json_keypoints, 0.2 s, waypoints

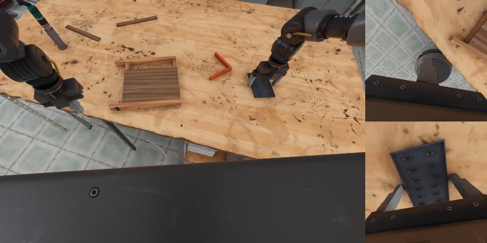R 578 -413 13, 0 0 -100, -1 -100 0, 110. L 418 345 127, -1 0 -100, 26 -97 0, 0. Base. Camera 112 -4 608, 44 -3 -90, -6 -100 0
{"right": {"points": [578.4, -413.0, 133.0, 578.6, -348.2, 12.9, 577.7, -478.1, 13.0]}, "left": {"points": [419.1, 345.0, 246.9, 420.9, 335.3, 126.9, 415.7, 354.6, 126.9]}, "base": [0.0, 0.0, 0.000]}

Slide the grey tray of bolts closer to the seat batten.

{"right": {"points": [578.5, -413.2, 133.6, 578.6, -363.4, 13.5, 578.0, -463.3, 13.7]}}
